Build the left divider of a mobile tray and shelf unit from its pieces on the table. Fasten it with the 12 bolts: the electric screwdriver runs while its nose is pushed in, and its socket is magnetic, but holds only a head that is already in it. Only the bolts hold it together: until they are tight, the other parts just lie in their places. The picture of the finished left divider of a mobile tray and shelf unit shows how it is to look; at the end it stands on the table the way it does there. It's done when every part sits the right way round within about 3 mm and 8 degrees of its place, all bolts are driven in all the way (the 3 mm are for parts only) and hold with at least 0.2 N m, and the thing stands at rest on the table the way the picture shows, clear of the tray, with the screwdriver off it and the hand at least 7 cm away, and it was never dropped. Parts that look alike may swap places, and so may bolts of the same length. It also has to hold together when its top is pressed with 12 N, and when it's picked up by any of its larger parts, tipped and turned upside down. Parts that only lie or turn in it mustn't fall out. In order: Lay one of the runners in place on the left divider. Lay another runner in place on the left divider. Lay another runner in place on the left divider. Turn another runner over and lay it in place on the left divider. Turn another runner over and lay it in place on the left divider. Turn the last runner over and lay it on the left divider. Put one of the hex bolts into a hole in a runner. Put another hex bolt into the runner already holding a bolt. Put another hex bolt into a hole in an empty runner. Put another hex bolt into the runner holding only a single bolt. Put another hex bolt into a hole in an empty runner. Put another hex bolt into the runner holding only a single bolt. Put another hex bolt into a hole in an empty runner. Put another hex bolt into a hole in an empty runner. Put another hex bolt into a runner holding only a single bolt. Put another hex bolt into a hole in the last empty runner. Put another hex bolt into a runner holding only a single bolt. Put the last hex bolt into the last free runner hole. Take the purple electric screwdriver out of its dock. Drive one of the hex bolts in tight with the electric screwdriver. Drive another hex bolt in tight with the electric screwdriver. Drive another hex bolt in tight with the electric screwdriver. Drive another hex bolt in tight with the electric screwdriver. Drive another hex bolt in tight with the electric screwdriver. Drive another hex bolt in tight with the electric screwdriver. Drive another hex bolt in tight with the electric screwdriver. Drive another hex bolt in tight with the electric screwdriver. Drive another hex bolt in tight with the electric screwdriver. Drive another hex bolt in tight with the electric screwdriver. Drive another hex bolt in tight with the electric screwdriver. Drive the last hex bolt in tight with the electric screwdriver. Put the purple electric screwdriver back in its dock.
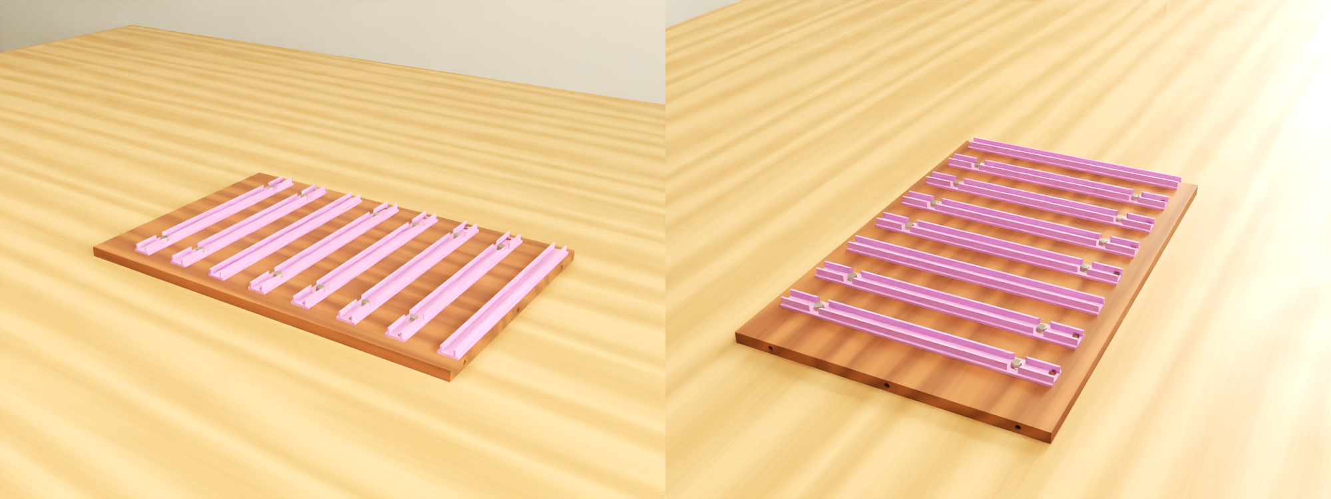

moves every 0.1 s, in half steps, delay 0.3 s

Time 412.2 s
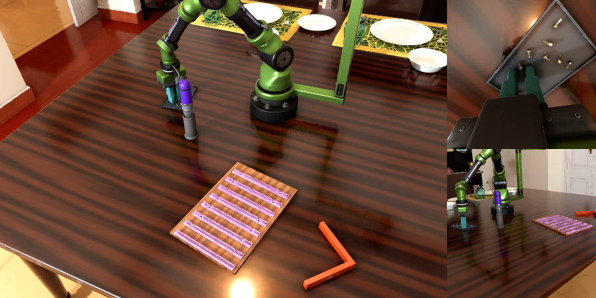C543 R447705541497600504580500560016e492592504

hold
hold
hold
hold
hold
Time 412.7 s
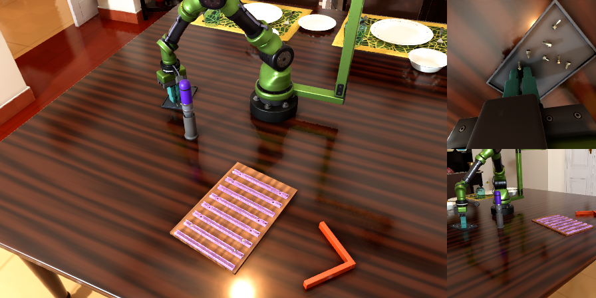C543 R447705542497600504580500560009e492592505

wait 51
R500498500
R500498498
hold
hold
hold
hold
hold
hold
hold
hold
hold
hold
hold
R498500500500500500497
hold
hold
R502500500500500500509
hold
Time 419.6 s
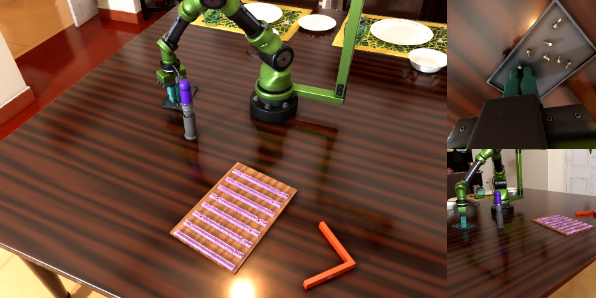C543 R447704541497600504580500560009e492592504

R500500500500500500497
hold
R500500500500500500497
hold
hold
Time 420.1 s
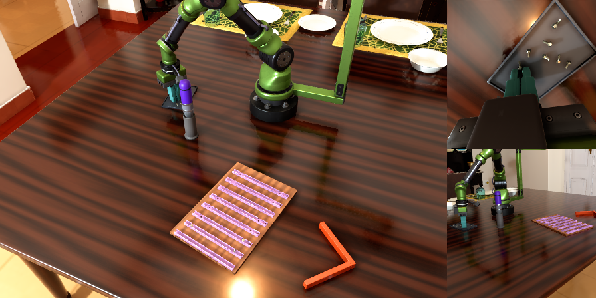C543 R447704541497600504580500560008e492592504

hold
R500500500500500500509
hold
R500500500500500500509
hold
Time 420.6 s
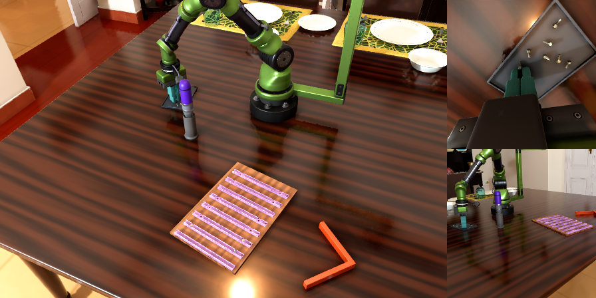C543 R447704542497600504580500560006e492592504

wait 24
R500500500500500500504
R498496498
R498490496
R493482486498500498500
R486478473494498494500
R473472452489496491500
R464470434485496489500
R459472419481496487500
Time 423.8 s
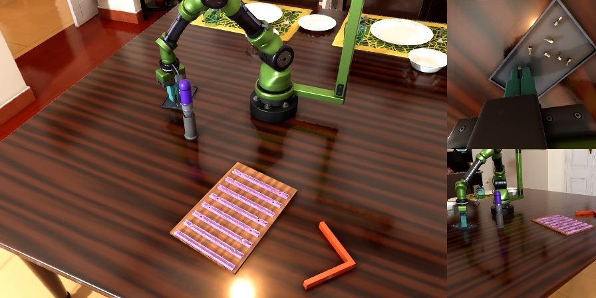C543 R447702540497600504580500560006e493591504

R457478411479494485500
R458482409479494483500
R456484407479494483500
R456486405481494485500
R460490403481494485500
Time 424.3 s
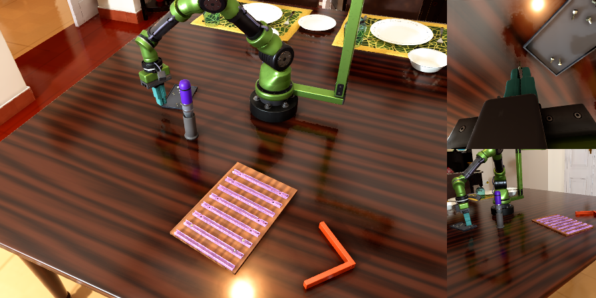C543 R438695522509599490578499563006e491594502

R470492402481496485500
R478494402481496485500
R490496399481494485500
R498496398481494483500
R510494398481496483500e485534479
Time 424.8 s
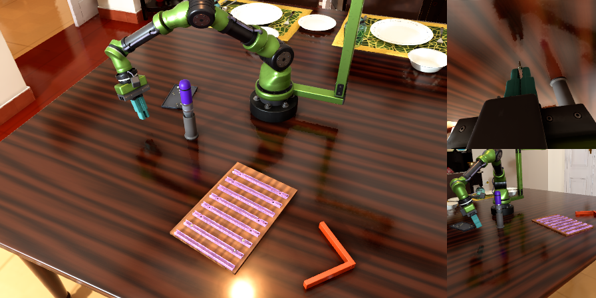C543 R428692499523594476574499567006e482604500

R522494401481496483500
R534496406481494485500
R544496413483494485500
R553498415485496483500
R559498418485496483500
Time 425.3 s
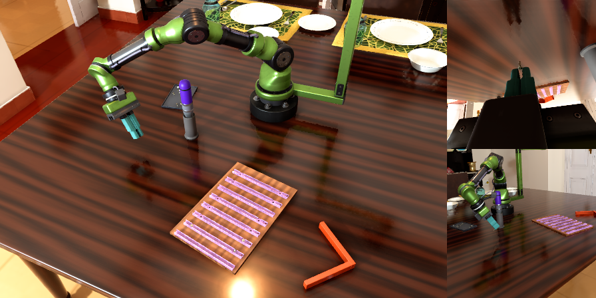C543 R428690470540583461571499571006e477613495

R561498422483496483500
R561496424483494483500
R561500426485494483500
R561502424487496483500
R563504422485496483500
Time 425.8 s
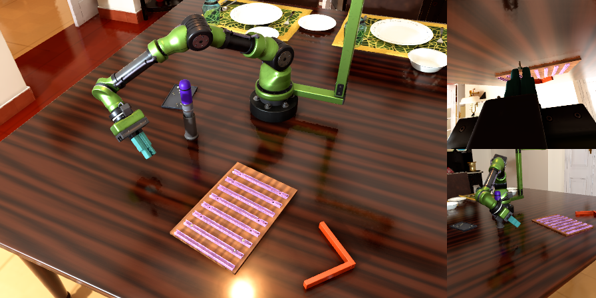C543 R442690448554569452567500574005e480614490

R565506420485496483500
R565508422485496483500
R563508426487496483500
R561510428487494483500
R559512430487496485500e510536465
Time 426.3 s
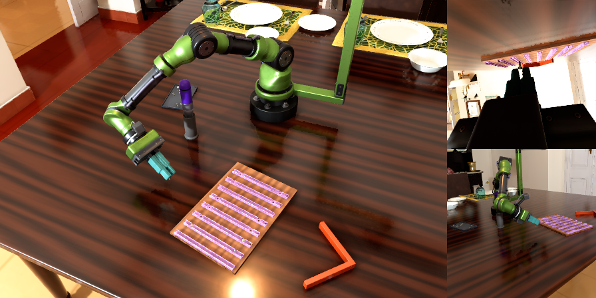C543 R459690427566553447563499577005e482618483

R552514437489496487500
R543518447491498489500
R530516464495498492500
R515514479496500496500
R505508490
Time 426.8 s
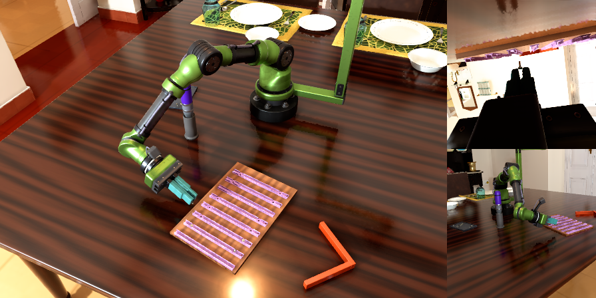C543 R475693408575537445560499580005e485626474

hold
hold
hold
hold
hold
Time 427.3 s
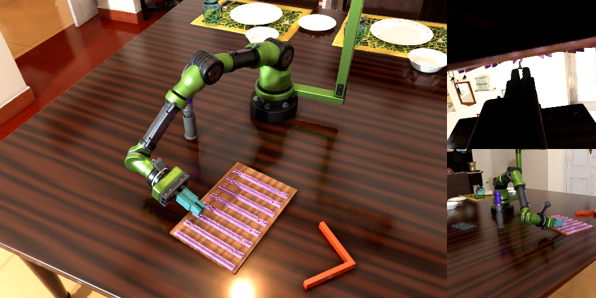C543 R479696403577532444559500581005e485631472

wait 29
R500504500
R500506500
R498506500
R498504500
R500504500
R500504500
hold
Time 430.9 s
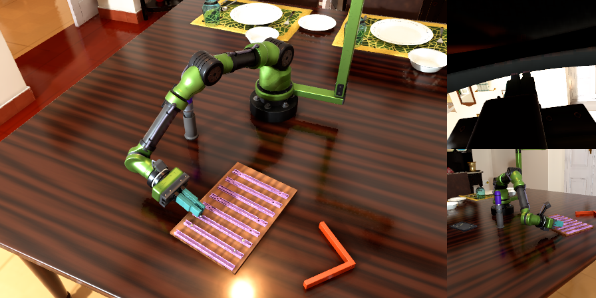C543 R479697403577532444559500581005e485631472

hold
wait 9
R500502502
R502504502
R502506502
R500506500
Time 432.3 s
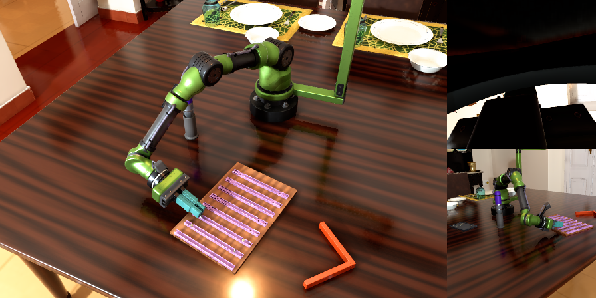C543 R479698403576532444559500581005e485632472

hold
hold
hold
hold
hold
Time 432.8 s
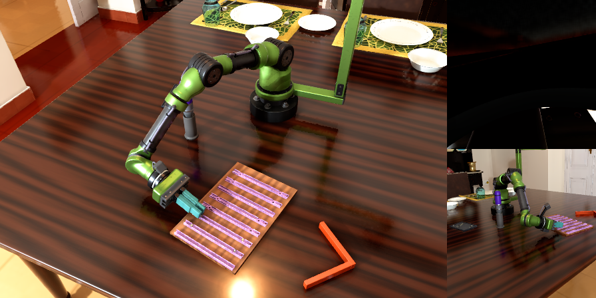C543 R479699403577531444559500581006e484632472

hold
hold
hold
hold
hold
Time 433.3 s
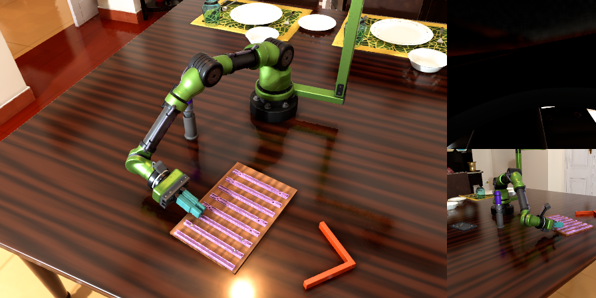C543 R479699403577531444559500581006e484632472

hold
hold
R500502500
hold
R502502498
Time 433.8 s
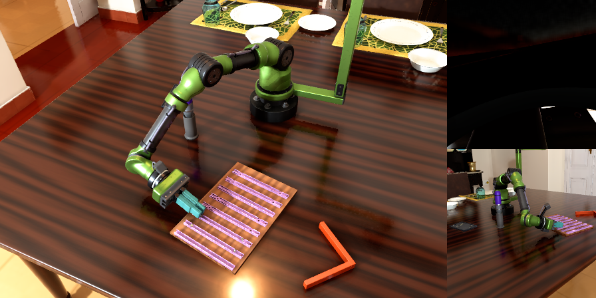C543 R479699403577531444559500581006e484632472

hold
hold
R502502500
hold
hold
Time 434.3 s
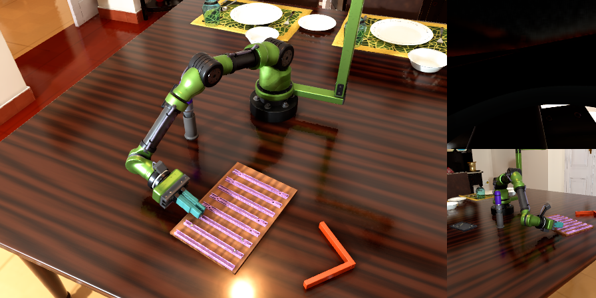C543 R479699403576532444559500581006e484632472

hold
hold
hold
hold
hold
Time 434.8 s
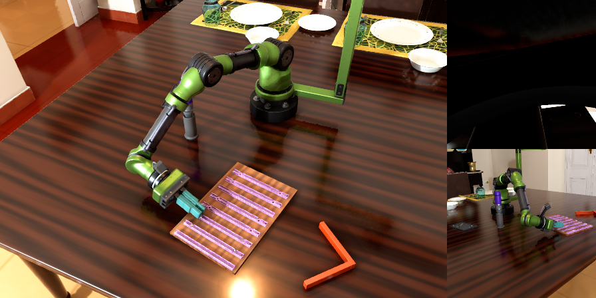C543 R479699403576532444559500581006e484632472

hold
hold
hold
hold
hold
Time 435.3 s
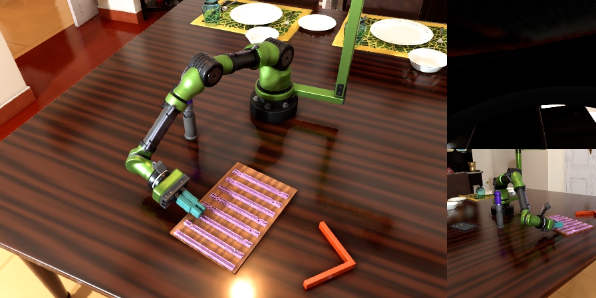C543 R479699403576532444559500581006e484632472

hold
R500500500
hold
hold
hold
hold
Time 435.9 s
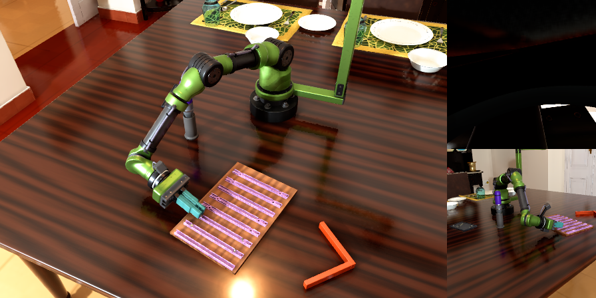C543 R479699403576532444559500581006e484632472

hold
R500500500500500500514
R500500500500500500509
hold
hold
R500498500
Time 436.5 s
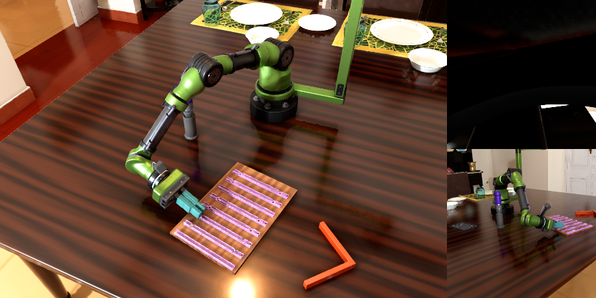C543 R479699403576532444559500581006e484632472

R500494500500500500504
R500488500500500500514
R500484500
R500486500
hold
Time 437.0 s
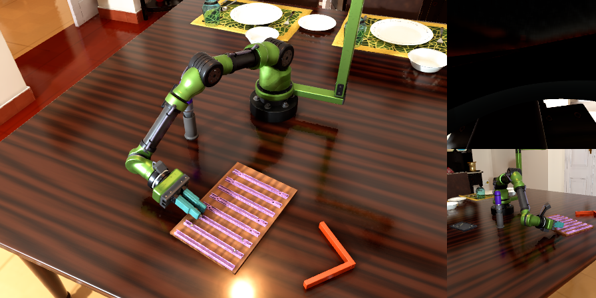C543 R479698403576532444559500581015e485632472

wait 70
R500500500500500500503
R500494504
R499486510502502502500
R497468522506506506500
R494450538507508510495
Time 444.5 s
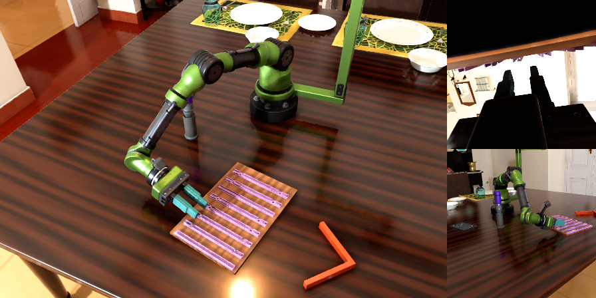C543 R479696403576532444559500581029e485630472

R491432552509512513500
R488422561513514515500
R490416565515514515505
R490416569515514515500
R485420573517516515500
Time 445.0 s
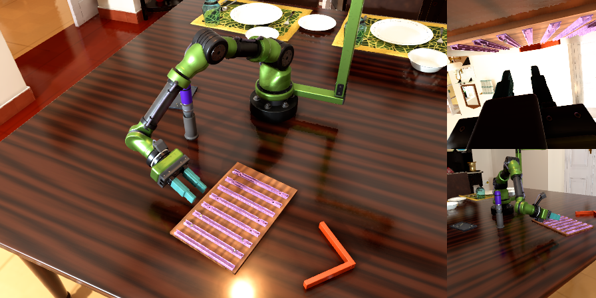C543 R478686410570540441564500577032e489614477

R483422573519516515500
R483426575519518515500
R483430581521518515500
R483440587523520515500
R484450591525520516500
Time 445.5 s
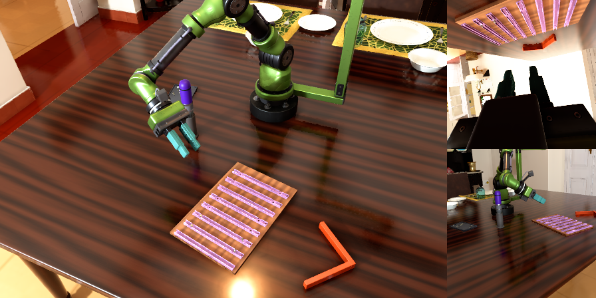C543 R475666427556556438574500567027e504590491

R482460595527522516500
R480468599529522516500
R477480605531524514500
R475490609531524512500
R475496611533524512500
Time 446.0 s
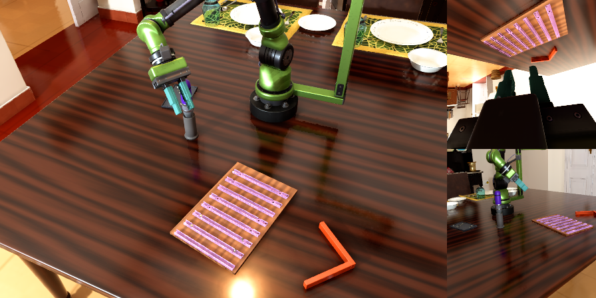C543 R470649452533576444586500550027e520578508

R479498613533524512500
R481498613533526510500
R485496611536526508500
R483496609536526506500
R479496605536526504500
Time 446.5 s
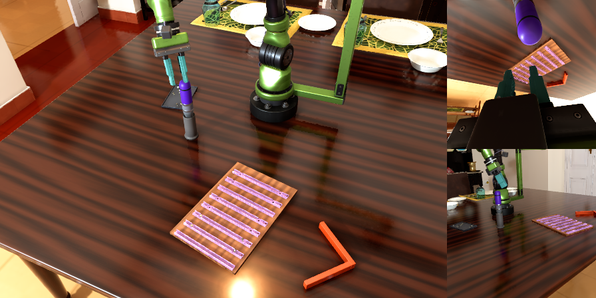C543 R464646480512592463595500530027e530574521

R480498603536524502500
R481500605536524502500
R483508605534524500500
R484520599532524500500
R486534591532522498500
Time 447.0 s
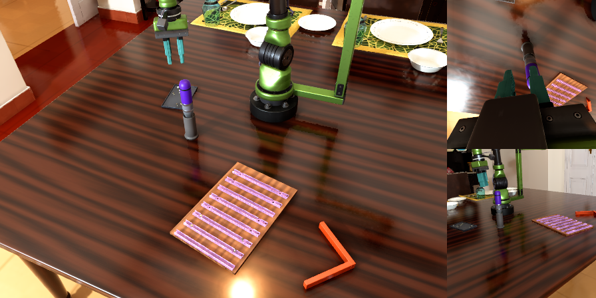C543 R459645509502600492600499507027e534574527

R489548585530520498500
R489558581526520496500
R489566573524518496500
R488574567522516495500
R486582561520514497500
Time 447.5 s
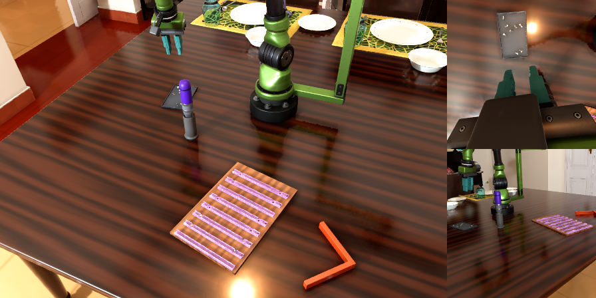C543 R455652534504598520599499486027e528574522

R486586557518514497500
R487586551516512495500
R489588547514512495500
R487590545514510497500
R489584541512508497500
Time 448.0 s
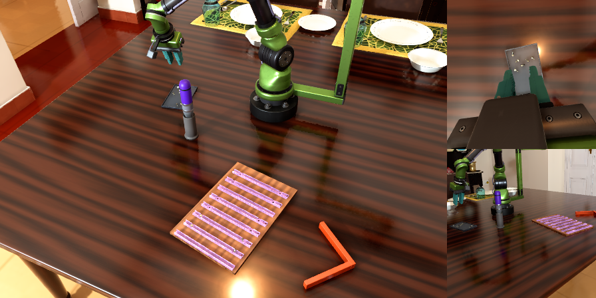C543 R452672552512592538596499471027e510581511

R496574534510508497500
R499556522506506498500
R497536510504502500500
R496518504
hold
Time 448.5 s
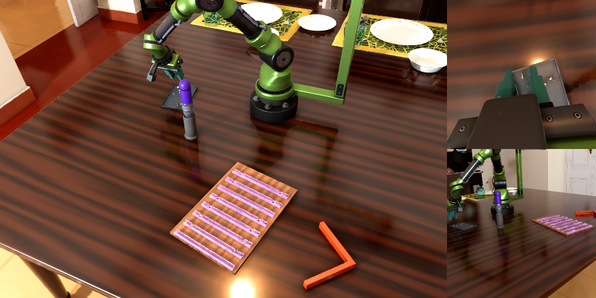C543 R450694564521586547592499461027e488595505

hold
hold
hold
hold
hold
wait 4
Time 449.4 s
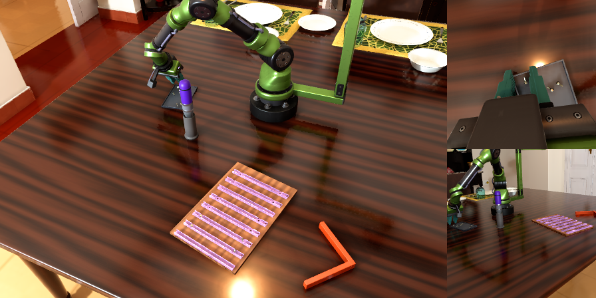C543 R449699566521585548592500461027e485599504

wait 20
R500502500500500500485
R502506496500498500500
R504510494500496500500
R502510494500496500500
R500506498
R500504500
R500504500
R500506498
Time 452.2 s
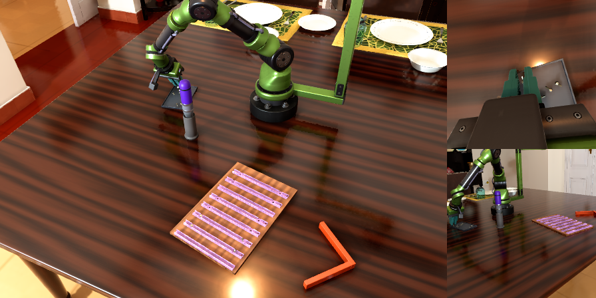C543 R450701565520585549593500463012e485599503

R500508498
R500508500
R502508502
hold
hold
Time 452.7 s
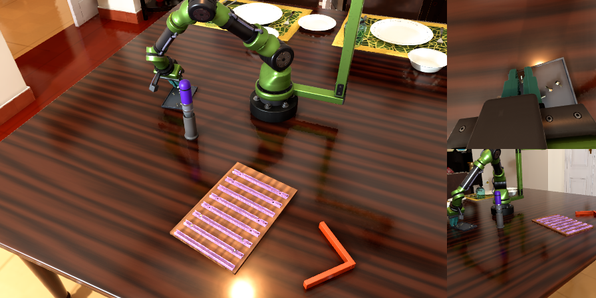C543 R450703564520585549593500463012e484600503

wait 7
R502506500500500500497
hold
hold
hold
R502506500500500498497
hold
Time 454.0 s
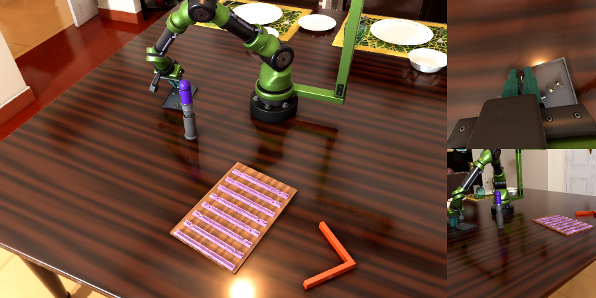C543 R450703564520585549593500463010e484600503

hold
R502506500500500500500
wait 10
R502504500
R502500500
R504494498
R505490488
R505490476
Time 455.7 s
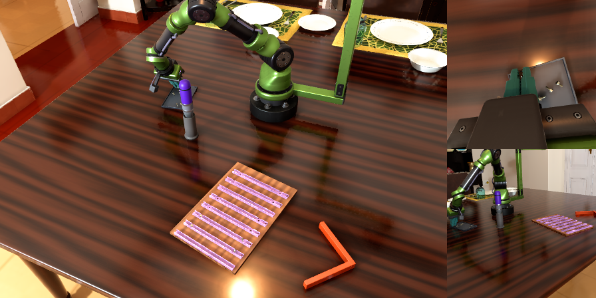C543 R450703564520585549593500463006e484601503

R510492465
R513496457
R513500455
R511502457
R508506466
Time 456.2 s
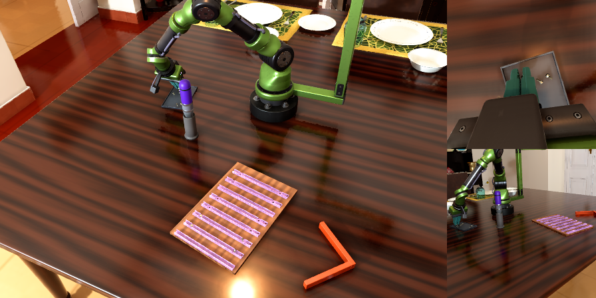C543 R452701559520585549593500463006e487599500

R505510478
R503512490
R500510496
hold
R498504500500500500505
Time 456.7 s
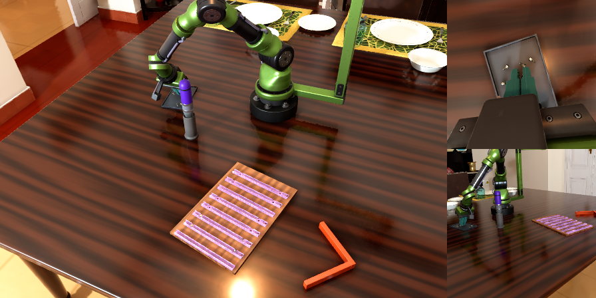C543 R454702550520585549593500463006e490598495

hold
hold
hold
R498504500496500502500
R494504496490500505500
R493506492479500509500
